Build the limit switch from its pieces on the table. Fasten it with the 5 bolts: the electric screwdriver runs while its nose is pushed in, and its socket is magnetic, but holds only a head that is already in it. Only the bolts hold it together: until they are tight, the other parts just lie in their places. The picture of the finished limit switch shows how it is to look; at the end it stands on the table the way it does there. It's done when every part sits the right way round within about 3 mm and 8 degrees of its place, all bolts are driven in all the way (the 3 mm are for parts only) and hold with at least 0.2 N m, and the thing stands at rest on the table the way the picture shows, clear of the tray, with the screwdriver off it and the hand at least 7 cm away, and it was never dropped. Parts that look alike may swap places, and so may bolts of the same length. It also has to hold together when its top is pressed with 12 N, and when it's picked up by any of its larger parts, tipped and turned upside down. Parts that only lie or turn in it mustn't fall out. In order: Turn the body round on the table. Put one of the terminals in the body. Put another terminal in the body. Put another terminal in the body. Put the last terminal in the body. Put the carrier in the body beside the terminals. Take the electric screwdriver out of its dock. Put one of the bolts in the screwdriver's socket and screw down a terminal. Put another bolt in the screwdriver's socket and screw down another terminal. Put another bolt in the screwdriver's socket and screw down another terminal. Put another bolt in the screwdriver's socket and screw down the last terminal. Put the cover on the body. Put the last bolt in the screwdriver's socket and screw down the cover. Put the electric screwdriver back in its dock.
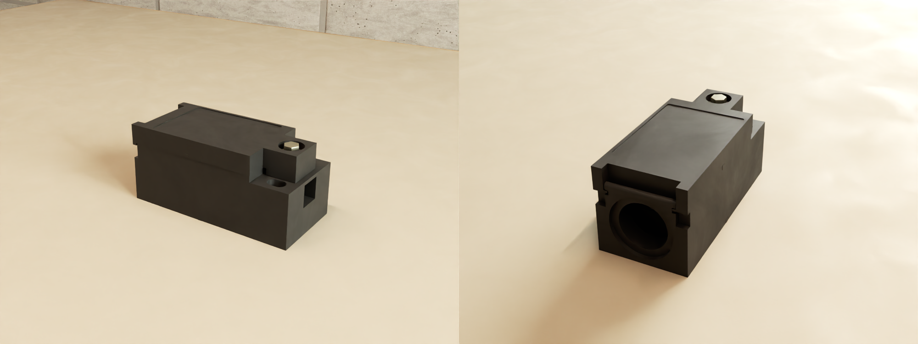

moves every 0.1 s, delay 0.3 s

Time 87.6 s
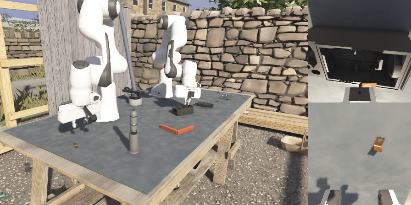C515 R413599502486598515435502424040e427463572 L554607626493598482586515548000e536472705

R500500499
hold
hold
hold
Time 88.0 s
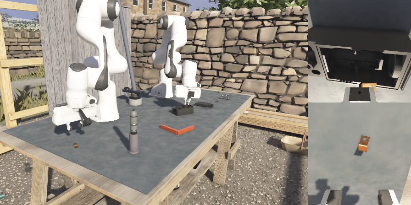C515 R409601499484598513433499426040e427464569 L554607626493598482586515548000e536472705

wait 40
L499502500502501500500
L499505501503501499500
L499509501
L499512500502500500500
L500512499501500500500
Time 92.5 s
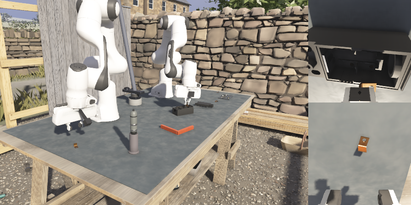C515 R409601499484598513433499426040e427464569 L554607626493598483587515548000e536473705

L501510499
L500508500
L500506500
L499504499
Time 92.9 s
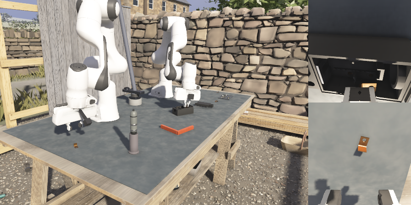C515 R410601499484598513433499426040e427464569 L554612626493599486587513548000e536476701

L500503499
L500503500
hold
L500502500
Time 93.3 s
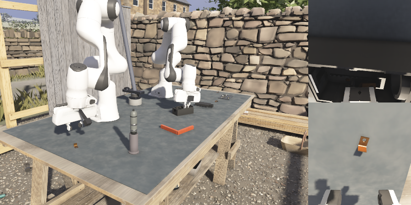C515 R409601499484598513433499426040e427464569 L554614626493599486587513548000e537477700

hold
hold
hold
hold
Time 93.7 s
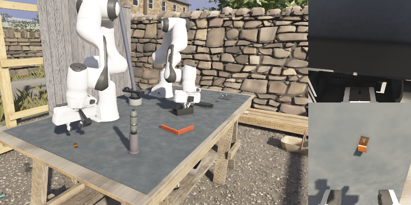C515 R409601499484598513433499426040e427464569 L554615626493599486587513547000e537477699

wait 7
L500501500500500500509
hold
hold
hold
hold
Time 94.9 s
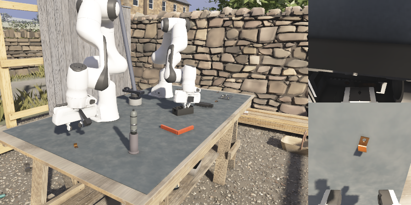C515 R409601499484598513433499426040e427464569 L554615626493599486587513548000e537477699

L500498500
L500494501
L500489501
L499486500501500500500
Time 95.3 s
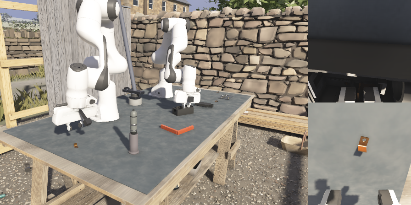C515 R410601499484598513433499426040e427464569 L554615626493599486587513548009e537477699

L499481499504500501500
L500477496509500502500
L501477493515501504500
L501481490520501505500
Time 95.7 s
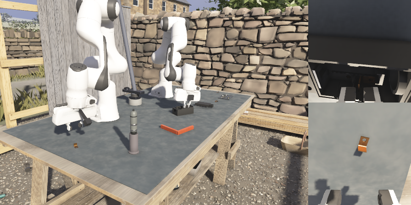C515 R409601499484598513433499426040e427464569 L554612626493599486587513548009e536475702

L502485487523501506500
L501489486522501505500
L501494489517501504500
L501497492511500503500
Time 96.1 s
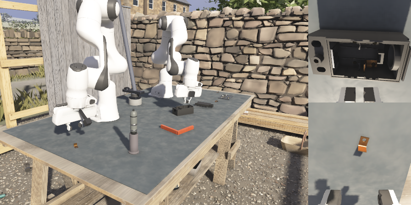C515 R409601499484598513433499426040e427464569 L554603624489599505587508549009e534473704

L501499496
L500499498502500500500
hold
hold
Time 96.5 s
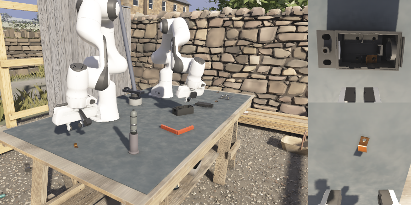C515 R410601499484598513433499425040e427464569 L554600619483594529587501549009e535479697

hold
hold
hold
hold
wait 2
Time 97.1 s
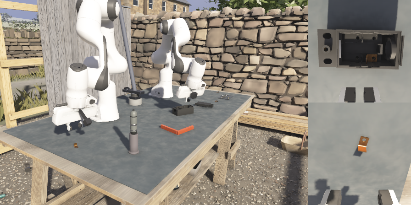C515 R409601499484598513433499426040e427464569 L554599619483594530587500549009e535480696

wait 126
R500500500500501500495 L500500501500500500531
R500501500499504500500 L503498504500501500500
R500502500498509500500 L508495509
R500503500496517501495 L516492518499504500500
R501504500494524501500 L523491526498507500500
R501505499493529501495 L529493533497510500500
R500506499494532500500 L533495537497512501500
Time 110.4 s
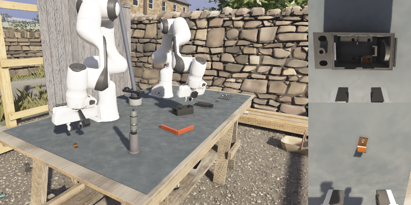C515 R409602499485598512424496435030e427464569 L557598623484594530588500547039e536478699

R499507500494533500495 L533498539497513500500
R499507500494533500500 L533500539497513500500
R500506500494533500495 L531501539497513500500
R500505500494533499500 L533502538497514500500
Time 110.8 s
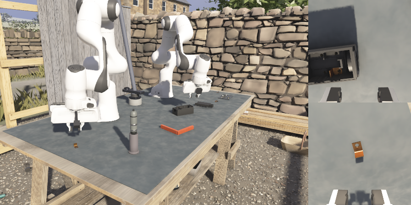C515 R410604499489599509405492470020e427465567 L568596635487595529594502534040e538473706

R499505501495533499497 L533502538498514499500
R499506500495533499500 L533502540498513499500
R500506499496533498500 L532503539498513499500
R501506500496533498500 L532504538498513499500
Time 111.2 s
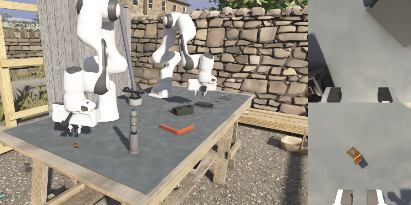C515 R409606499493600505402492519012e428465566 L582596651493596526599504514040e540468714

R501506500497531498500 L530505537499514500500
R501506500497529498500 L531503537498514499500
R501505499498523498500 L532503538498513499500
R501505499499515499500 L534503539499513499500
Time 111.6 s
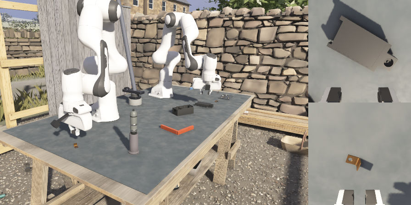C515 R409609499497600501423497563012e429466563 L595598667499597524600503494040e543466721

R500503500499507499500 L535504540499513499500e508500506
R500501500 L535505540499512499500
R500500500 L532505539500509499500
L529505537500506499500
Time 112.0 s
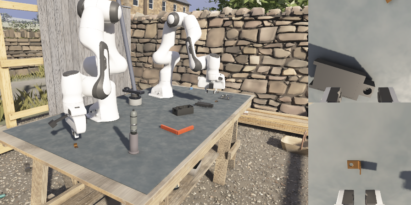C515 R410611498500600499445501583012e430468561 L609599683504598521596502473040e546465726

L522504529
L516503520
L508501509
hold
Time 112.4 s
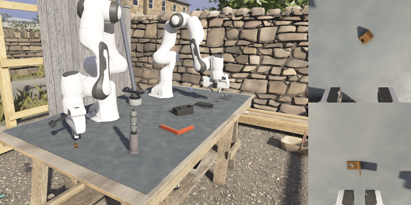C515 R410611498500600498445502584012e430468560 L622601700507598520592501461040e551466728

L500500500
hold
hold
hold
hold
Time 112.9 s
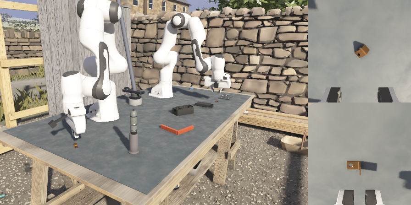C515 R410611498500600498445502583012e430468560 L624601703507598520592501462040e552466729

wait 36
R500501500
R501504500
R501509500
R500514500e496508487
R500516500
R500515500
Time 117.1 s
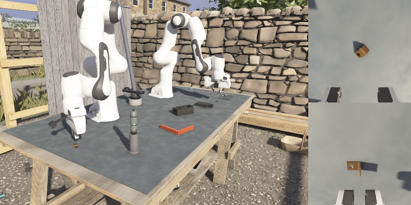C515 R410612498500600498445502583012e430468560 L624601703507598520592501462040e552466728

R501513499500500499500
R500509499
R500505499
R500503500
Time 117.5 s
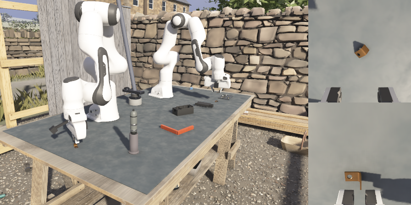C515 R410619498501600498445502583012e429473553 L624601703507598520592501462040e552466728

R500503501
hold
hold
hold
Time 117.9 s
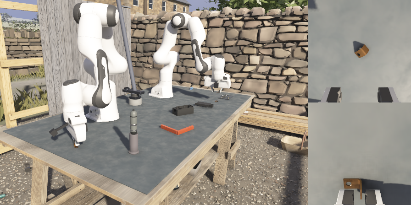C515 R410621498501600498445502584012e428474551 L624601703507598520592501462040e552466728

R500500500500500500497
R500500500500500500497
R500500500500500500505
R500500500500500500505
R500500500500500500505
R500500500500500500505
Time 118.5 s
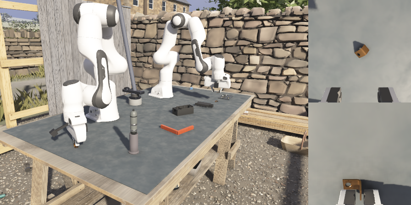C515 R410621498501600498445502584007e428474551 L624601703507598520592501462040e552466728

R500500500500500500505
R500500500500500500490
hold
hold
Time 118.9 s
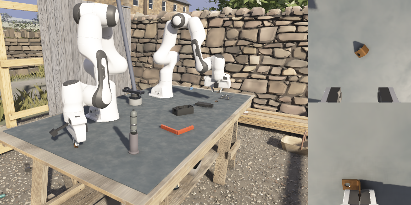C515 R410621498501600498445502584001e428474551 L624601703507598520592501462040e552466728

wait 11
R500498499
R500494499
R501486500
R504475500
R508465499500498500500
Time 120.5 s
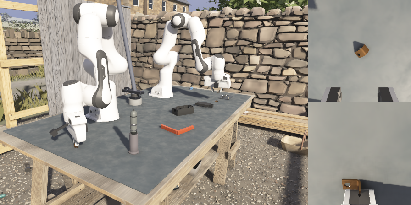C515 R410621498501600498445502584000e428474551 L624601703507598520592501462040e552466728

R514457497501497499500
R520453496501496499500
R525452495501495499500
R530455496502494499500
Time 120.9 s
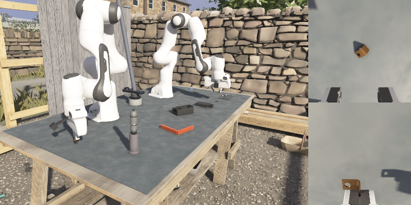C515 R412611498501600498444502583000e430468560 L624601703507598520592501462040e552466728

R534460497502493499500
R539465498502491499500
R544470498502491499500
R549473499503490498500
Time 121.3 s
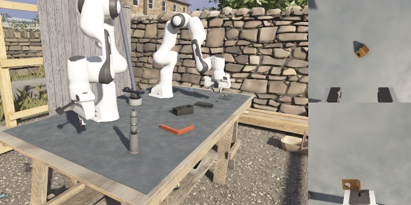C515 R422592496503600500439502579000e426461579 L624601703507598520592501462040e552466728

R551473501503490498500
R552475504502490499500
R552480507502490500500
R552487510503489500500
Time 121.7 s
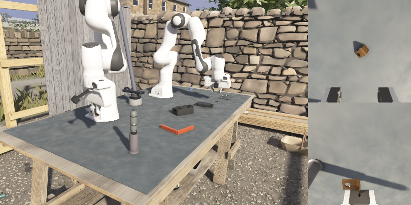C515 R439579496503600503429500571000e425459589 L624601703507598520592501462040e552466728

R551493512503489499500
R550500515503489500500
R550505520502489500500
R550508523502489501500
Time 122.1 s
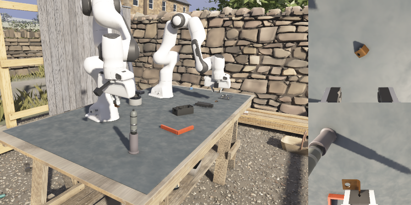C515 R461571498503600507420498560000e426458592 L624601703507598520592501462040e552466728

R547509523502489501500
R545510524502489501500
R544510527501489501500
R543511530501489502500
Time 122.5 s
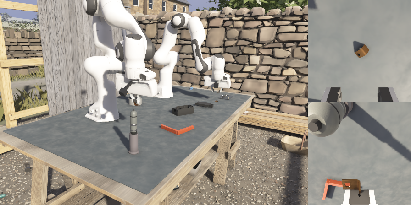C515 R481572506500600510411496546000e431459589 L624601703507598520592501462040e552466728

R542512532501489502500
R541512533501489502500
R539512535500489502500
R537512536500489502500
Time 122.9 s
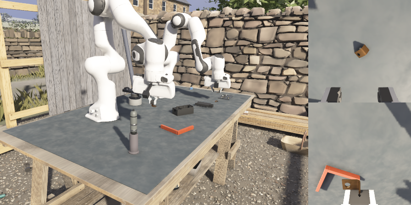C515 R500576517496599512405492532000e438460587 L624601703507598520592501462040e552466728

R534513537499489502500
R532513538499489502500
R531513540499489502500
R530513543498489502500
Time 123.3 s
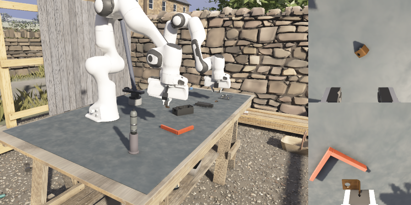C515 R518582534490599511402488514000e447462585 L624601703507598520592501462040e552466728

R528513546498489502500
R526512548498489502500
R523514548498489502500
R520516549497489502500
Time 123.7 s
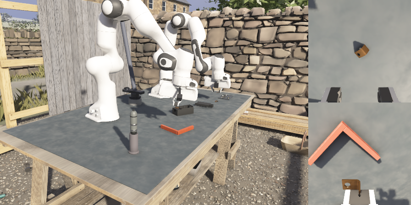C515 R529587548485599507401485501000e452463585 L624601703507598520592501462040e552466728

R518515550496489501500
R516513551496489501500
R514511550496489501500
R512510549496489501500
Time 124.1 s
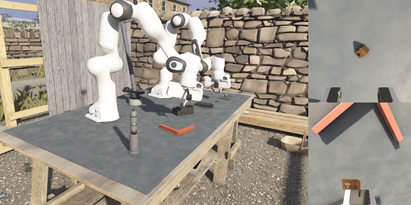C515 R539592569481598501403481486000e460466587 L624601703507598520592501462040e552466728

R510508551496489500500
R507507552495489499500
R505505553495489499500
R503507551495490499500
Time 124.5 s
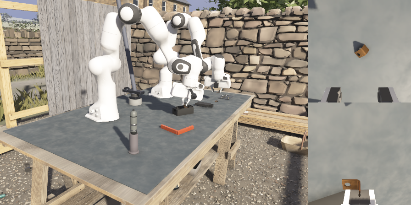C515 R546597590480598492406478472000e467469591 L624601703507598520592501462040e552466728

R501513546496491499500e514509510
R501517536497492499500
R501516521498495499500
R501510510
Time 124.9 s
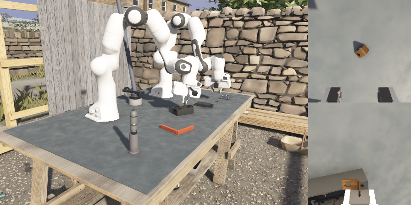C515 R548600611482597482411476460000e471471598 L624601703507598520592501462040e552466728

R501505503
hold
hold
hold
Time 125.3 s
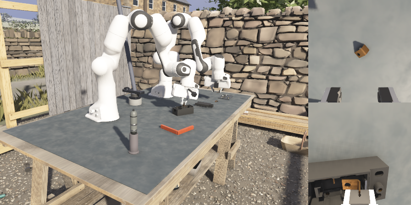C515 R548606622485596477414476454000e477475600 L624601703507598520592501462040e552466728

hold
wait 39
R499502501501500499500
R498505503
R498509503502500499500
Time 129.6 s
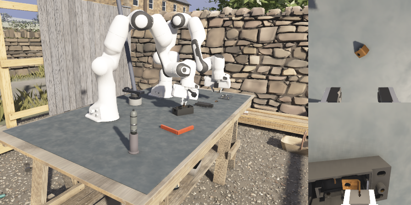C515 R548606622485596478414476454000e477475600 L624601703507598520592501462040e552466728

R499511503
R500513500
R501511499
R500509498
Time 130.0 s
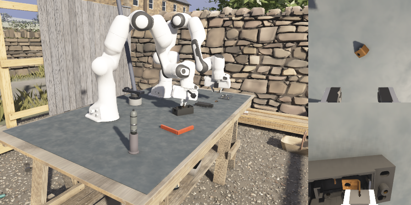C515 R548609623486597480414478454000e478476600 L624601703507598520592501462040e552466728

R500506500
R500505501
R500506501
R500506500
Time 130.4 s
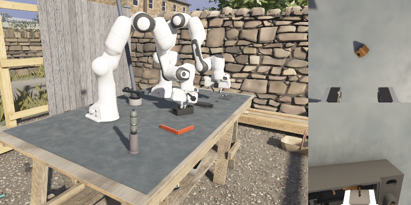C515 R548613623487597480414478454000e480478600 L624601703507598520592501462040e552466728

R500506500
hold
hold
hold
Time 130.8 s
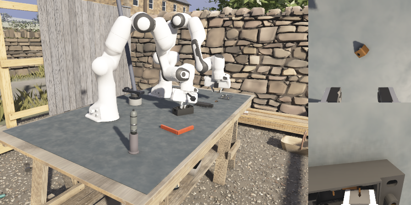C515 R548613623487597479414479454000e480478600 L624601703507598520592501462040e552466728

hold
hold
hold
hold
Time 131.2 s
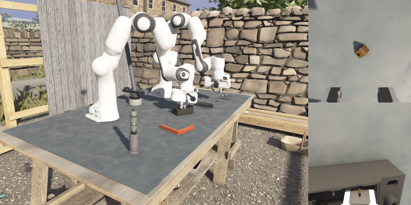C515 R548613623487597479414479454000e481478600 L624601703507598520592501462040e552466728

hold
hold
R501506499
R501508499500500500500
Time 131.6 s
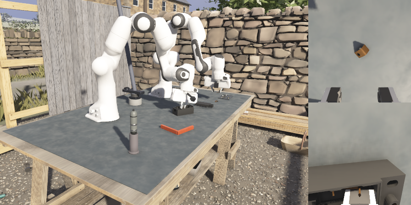C515 R547613623487597479414479454000e481478600 L624601703507598520592501462040e552466728

R501510500
hold
hold
hold
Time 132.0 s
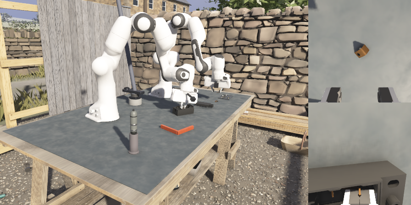C515 R548614623487597479413479455001e481478600 L624601703507598520592501462040e552466728

hold
hold
hold
hold
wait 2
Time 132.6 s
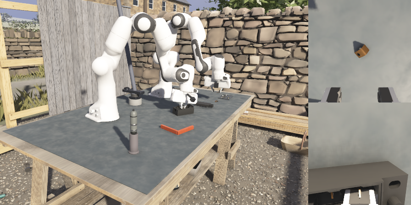C515 R547614623488597479413479455000e481478600 L624601703507598520592501462040e552466728

hold
hold
R502507500
hold
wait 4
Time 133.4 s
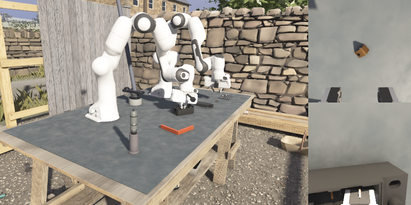C515 R548614623488597479413479455000e481478600 L624601703507598520592501462040e552466728

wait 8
R502507501500500500500
R502506501500500500514
R502506501501499501507
hold
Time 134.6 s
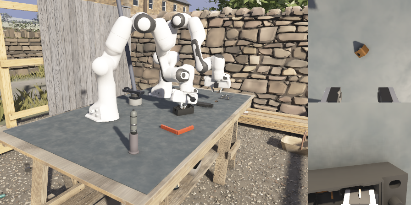C515 R548614622488597479413479455000e481478600 L624601703507598520592501462040e552466728

R501502500
R500499500
R500494500
R501489501
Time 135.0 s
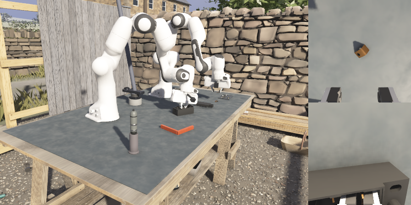C515 R548615623488597478413479455006e482479600 L624601703507598520592501462040e552466728

R501484501502500500500
R502482500505500501500
R503481498510501501500
R505483496515501501500
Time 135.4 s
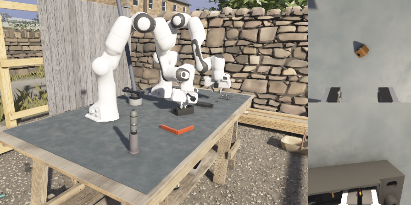C515 R548613623488597479413479455005e480478600 L624601703507598520592501462040e552466728

R507486495520501502500
R509490494522501502500
R510492493522502502500
R509495493520502502500
